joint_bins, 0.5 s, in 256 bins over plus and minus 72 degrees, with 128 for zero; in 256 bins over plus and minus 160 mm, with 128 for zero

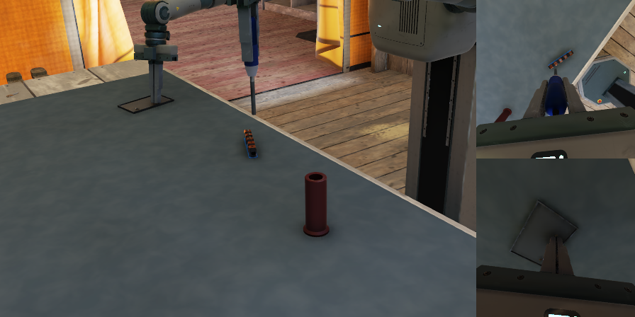R joints 76 62 -81 85 -93 73 165, 669 -467 18, 19 15 -97, -61 79 0, 2. L joints 103 18 -83 88 -79 101 22, 615 34 247, 0 0 -100, -77 -64 0, 33. Torso joints 586. Base. Camera 1254 1118 573, -43 -80 -42, -86 50 -6

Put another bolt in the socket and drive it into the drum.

131 130 132 136 133 130 107 0 128 128 128 128 128 128 128 45 128 128 128 128
